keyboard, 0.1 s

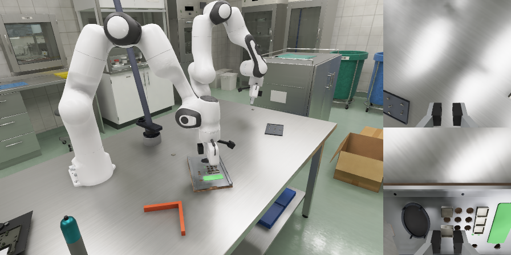R 53 542 855, 0 100 0, 13 0 -99, 15. L 378 487 1466, -20 96 -21, 16 25 96, 14. Camera 585, -2 41 91, 100 5 0

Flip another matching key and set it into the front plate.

R> x15 L> d9 f3 w20 i1 e4 l2
